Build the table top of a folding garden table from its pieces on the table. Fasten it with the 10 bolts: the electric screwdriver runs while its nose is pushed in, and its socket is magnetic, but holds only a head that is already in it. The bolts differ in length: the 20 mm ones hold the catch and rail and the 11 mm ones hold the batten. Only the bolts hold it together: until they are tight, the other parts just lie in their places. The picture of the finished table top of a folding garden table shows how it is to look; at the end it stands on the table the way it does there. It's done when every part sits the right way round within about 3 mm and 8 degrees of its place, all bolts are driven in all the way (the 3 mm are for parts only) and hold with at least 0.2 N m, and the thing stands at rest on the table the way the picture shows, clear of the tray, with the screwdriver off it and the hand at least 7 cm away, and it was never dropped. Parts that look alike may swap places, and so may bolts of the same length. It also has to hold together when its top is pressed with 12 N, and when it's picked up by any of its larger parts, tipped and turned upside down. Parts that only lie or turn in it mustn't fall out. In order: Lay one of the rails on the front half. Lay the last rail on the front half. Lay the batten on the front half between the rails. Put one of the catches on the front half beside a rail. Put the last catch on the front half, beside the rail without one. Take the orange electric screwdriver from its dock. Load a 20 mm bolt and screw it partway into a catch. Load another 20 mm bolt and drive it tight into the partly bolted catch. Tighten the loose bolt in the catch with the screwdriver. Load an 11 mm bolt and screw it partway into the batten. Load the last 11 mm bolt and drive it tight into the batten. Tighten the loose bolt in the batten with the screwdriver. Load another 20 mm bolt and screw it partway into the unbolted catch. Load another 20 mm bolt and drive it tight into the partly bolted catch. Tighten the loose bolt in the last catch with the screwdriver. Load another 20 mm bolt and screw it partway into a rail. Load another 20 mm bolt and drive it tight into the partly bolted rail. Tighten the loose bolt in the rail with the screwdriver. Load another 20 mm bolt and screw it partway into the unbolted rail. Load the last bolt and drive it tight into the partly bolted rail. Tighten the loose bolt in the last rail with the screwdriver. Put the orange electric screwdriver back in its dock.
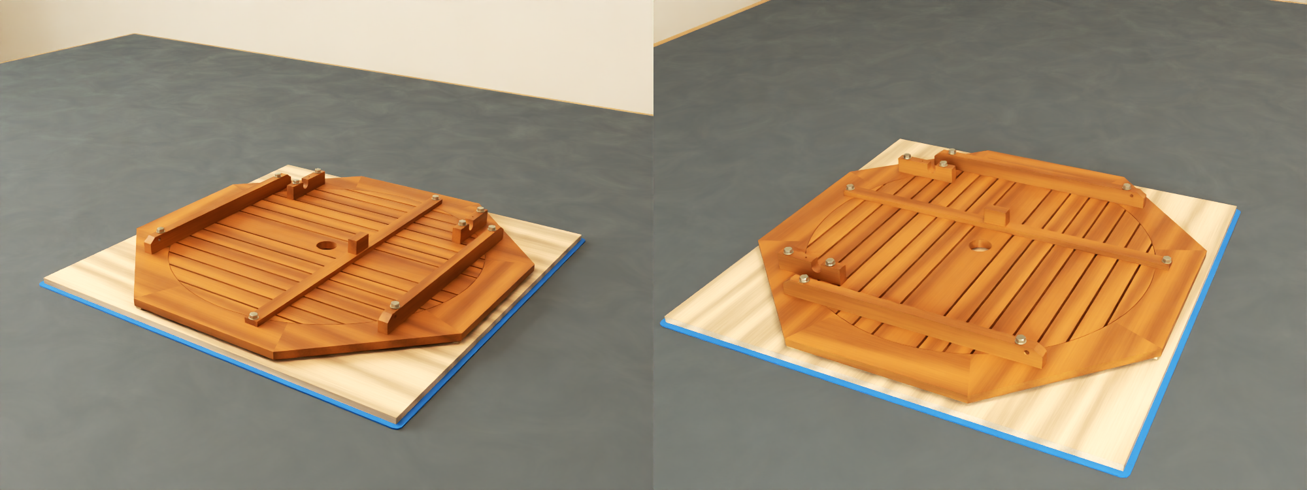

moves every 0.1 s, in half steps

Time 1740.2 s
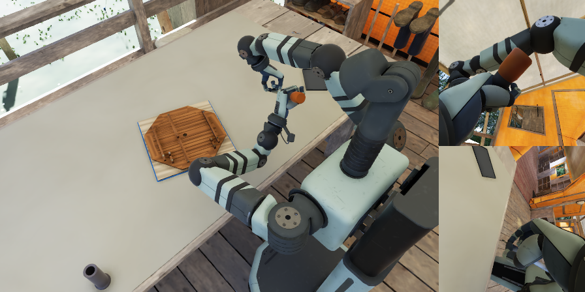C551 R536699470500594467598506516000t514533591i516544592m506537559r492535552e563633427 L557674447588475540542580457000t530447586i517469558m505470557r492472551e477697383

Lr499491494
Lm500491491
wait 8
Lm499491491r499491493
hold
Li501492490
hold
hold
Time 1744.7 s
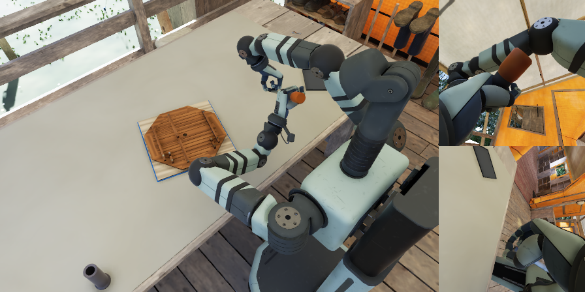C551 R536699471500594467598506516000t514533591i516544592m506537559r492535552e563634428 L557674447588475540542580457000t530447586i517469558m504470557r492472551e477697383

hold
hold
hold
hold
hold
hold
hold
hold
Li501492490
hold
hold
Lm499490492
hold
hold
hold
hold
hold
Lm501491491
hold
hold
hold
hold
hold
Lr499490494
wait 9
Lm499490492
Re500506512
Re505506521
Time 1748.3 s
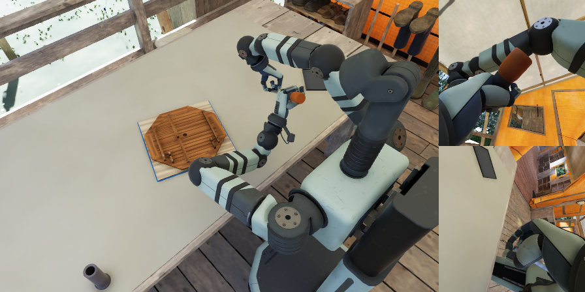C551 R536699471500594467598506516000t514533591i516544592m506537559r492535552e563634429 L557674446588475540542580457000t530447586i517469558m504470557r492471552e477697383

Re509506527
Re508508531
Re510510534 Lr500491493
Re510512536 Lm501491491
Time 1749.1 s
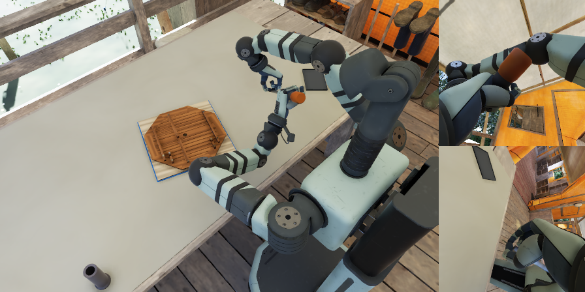C551 R536699471504595468598503519000t514533591i516544592m506537559r492535552e565636435 L557674447588475540542580457000t530447586i517469558m505470557r492472551e477697383

R499496496504482484500
R499496496506478483500
R501496496507476481500e472522486
R501496494504480482500
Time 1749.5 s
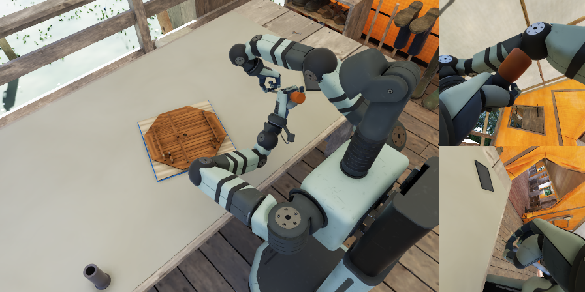C551 R536698471521594473593489534000t514533590i516544592m506537559r492535552e559639431 L557674446588475540542580457000t530447586i517469558m505470557r492472551e477697383

R501498496504484486500e486520502 Li502492490r499491493
R502500496503490490500
R502500498501494496500
R502498496500498498500
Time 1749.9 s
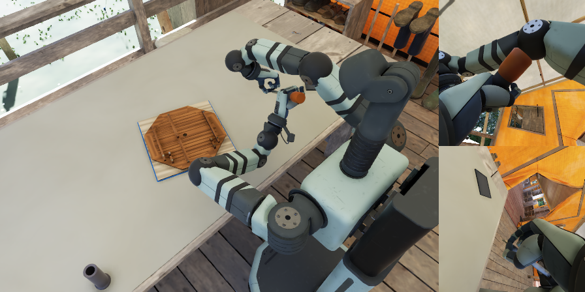C551 R536698471530593477589482541000t514533590i516544592m506537559r492535552e557642430 L557674447588475540542580457000t530447586i517469558m505470557r492472551e477697383

Li501492490
R502496496
hold
hold
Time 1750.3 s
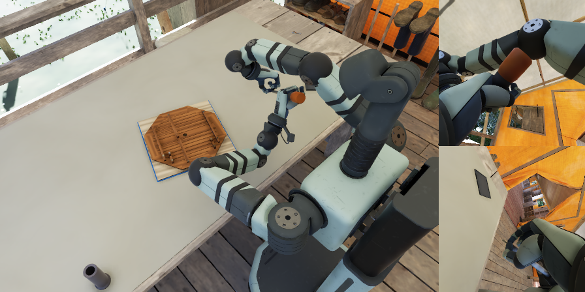C551 R536698471530592477589481542000t514533590i516544592m506537559r492535552e557641430 L557674446588475540542580457000t530447586i517469558m505470557r492472551e477697383

hold
Lm499490492r499490494
hold
hold
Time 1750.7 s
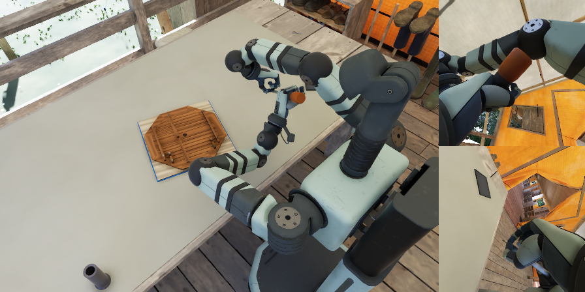C551 R536698471530592477589481542000t514533590i516544592m506537559r492535552e557641430 L557674447588475540542580457000t530447586i517469558m504470557r492471551e477697383

hold
Li501492490
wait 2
Lm501491491
Lr499491493
hold
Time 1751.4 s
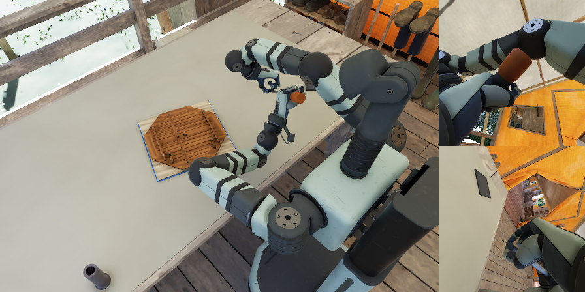C551 R536698471530592477589481542000t514533590i516544592m506537559r492535552e557641430 L557674447588475540542580457000t530447586i517469558m505470557r492471552e477697383

Rt500501500
hold
hold
hold
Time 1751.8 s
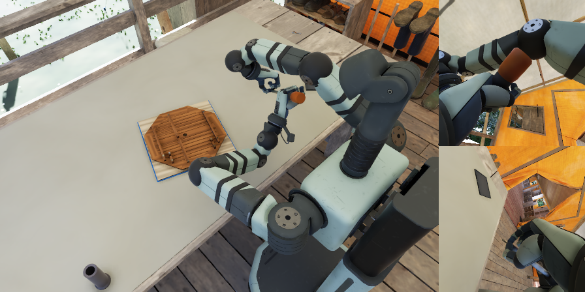C551 R536698471530592477589481542000t514533591i516544592m506537559r492535552e557641430 L557674447588475540542580457000t530447586i517469558m505470557r492472551e477697383

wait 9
Lm499491491
hold
Lr500491493
hold
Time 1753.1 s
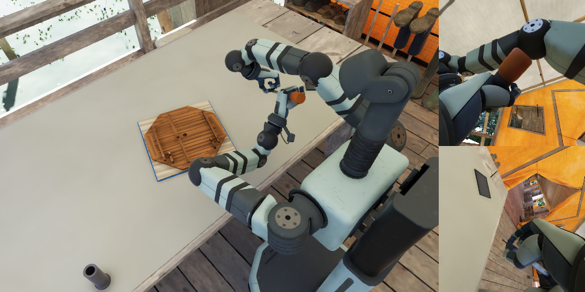C551 R536698471530593477589481542000t514533591i516544592m506537559r492535552e557641430 L557674447588475540542580457000t530447586i517469558m504470557r492472551e477697383

hold
hold
Lm501491491
hold
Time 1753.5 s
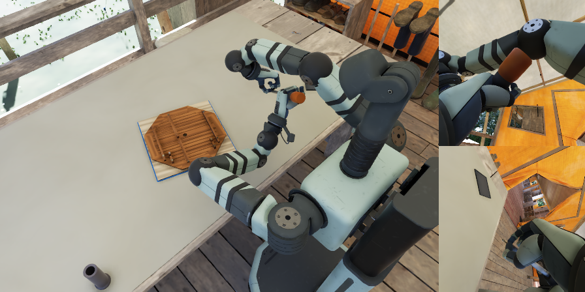C551 R536698471530592477589481542000t514533591i516544592m506537559r492535552e557641430 L557674447588475540542580457000t530447586i517469558m504470557r492472551e477697383

hold
Lr499490494
hold
hold
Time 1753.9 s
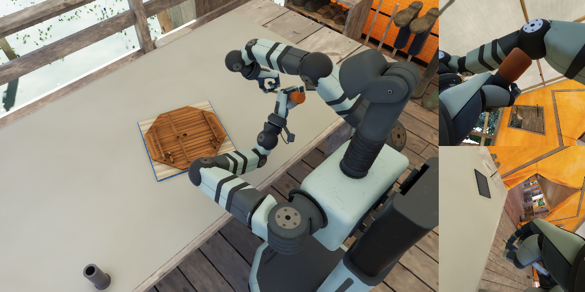C551 R536698471530592477589481542000t514533591i516544592m506537559r492535552e557641430 L557674447588475540542580457000t530447586i517469558m505470557r492472551e477697383

hold
hold
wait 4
Lm499490492
hold
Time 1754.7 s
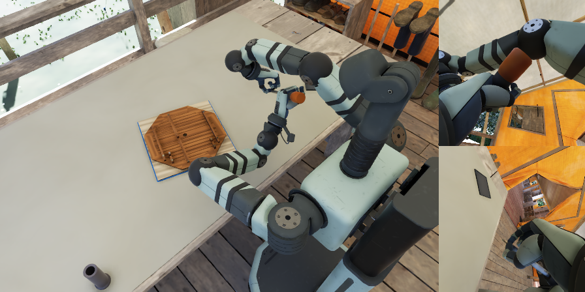C551 R536698471530593477589481542000t514533591i516544592m506537559r492535552e557641430 L557674447588475540542580457000t530447586i517469558m505470557r492471551e477697383

hold
hold
Li501492489
hold
R502500498
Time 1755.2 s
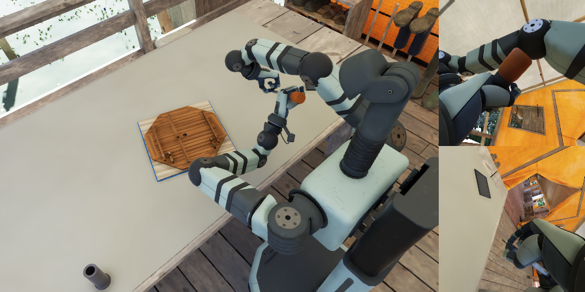C551 R536698471530593477589481542000t514533591i516544592m506537559r492535552e557641430 L557674447588475540542580457000t530447586i517469558m504470557r492471551e477697383

R502502500t500502499 Lm501491491
R502502502 Lr499491493
R500502502e500508516
R500502502t500501499
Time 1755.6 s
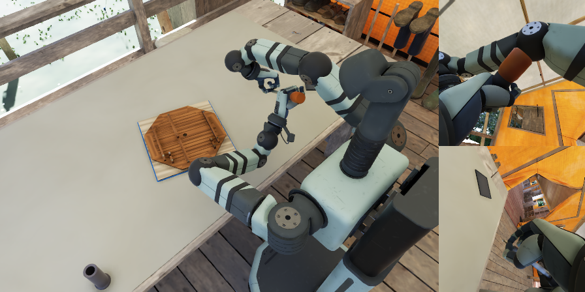C551 R536699471530593477589481542000t514533591i516544592m506537559r492535552e557642431 L557674446588475540542580457000t530447586i517469558m505470557r492472551e477697383

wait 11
Li501492490
Lm499490491
hold
hold
hold
hold
hold
Lm501490492
hold
Lr500490494
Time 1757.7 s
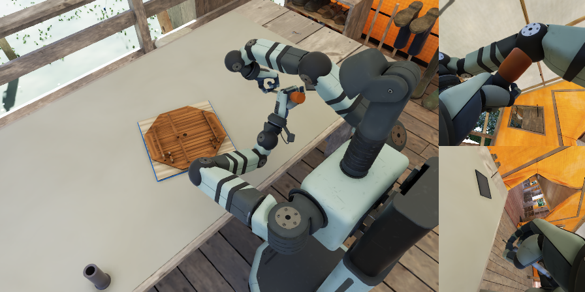C551 R536699472530593477589481542000t514533591i516544592m506537559r492535552e557642432 L557674447588475540542580457000t530447586i517469558m505470557r492472551e477697383

hold
hold
Lm500491491
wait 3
Lr499491493
hold
hold
Rt501502499
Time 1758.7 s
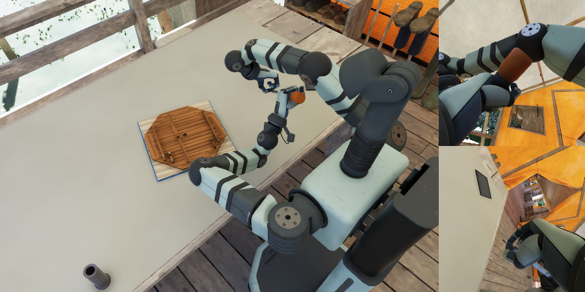C551 R536699472530593477589481542000t514533591i516544592m506537559r492535552e557642432 L557674447588475540542580457000t530447586i517469558m505470557r492472551e477697383

hold
hold
hold
hold
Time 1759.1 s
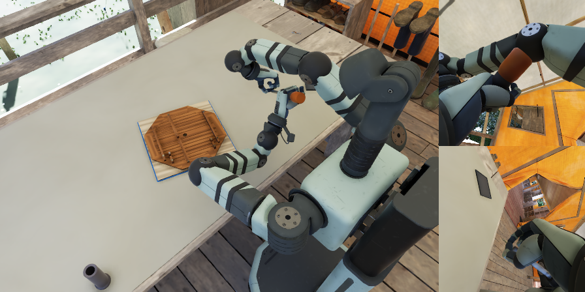C551 R536699472530593477589481542000t515533591i516544592m506537559r492535552e557642432 L557674447588475540542580457000t530447586i517469558m505470557r492472551e477697383

hold
hold
Lm499491491
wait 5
Lm500491491
Rt500502499
hold
Li502492489m501490491
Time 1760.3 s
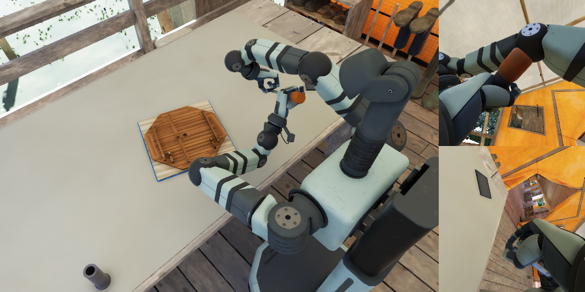C551 R536699472530593477589481542000t515533591i516544592m506537559r492535552e557642432 L557674447588475540542580457000t530447586i517469558m504470557r492472551e477697383

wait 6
Li501492490
hold
hold
hold
hold
Lm499490492
hold
R502498496 Lr499490494
R504498497500496502500
R504498497502494502500
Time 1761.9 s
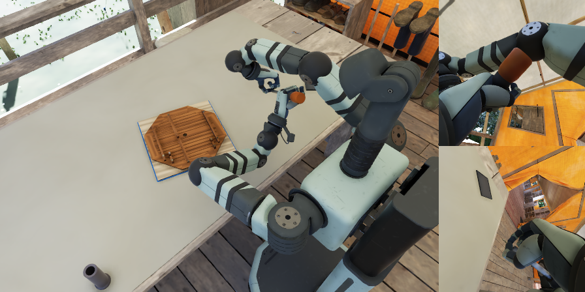C551 R536699471530593477588482543000t515533591i516544592m506537559r492535552e557642431 L557674447588475540542580457000t530447586i517469558m504470557r492471552e477697383

R502498496502496502500e500502502
R502498496500496502500t499501499
R502498498500498502500 Lm501491491
hold
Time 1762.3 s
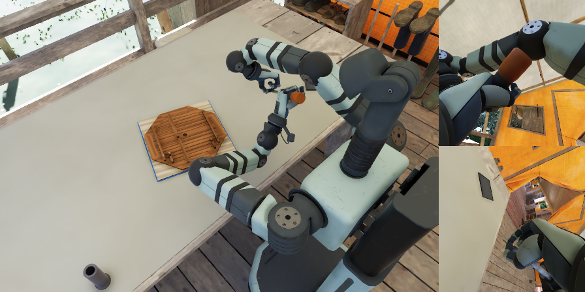C551 R536699471529593479588483545000t514533590i516544592m506537559r492535552e557641431 L557674447588475540542580457000t530447586i517469558m505470557r492471552e477697383

Rt500502499 Li501492490
hold
Lr499491493
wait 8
Lm499491491
hold
hold
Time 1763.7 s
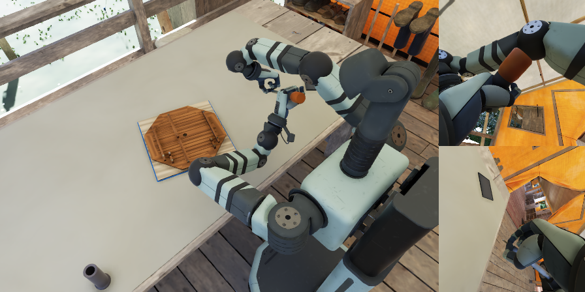C551 R536699471529593479588483545000t514533590i516544592m506537559r492535552e557641431 L557674447588475540542580457000t530447586i517469558m504470557r492472551e477697383

hold
hold
hold
hold
Lm501491491
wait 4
Lr500490494
Li500492489
hold
hold
hold
Li501492489
hold
Lr499491493
Rt501501500 Lm500490492
hold
Li502492490
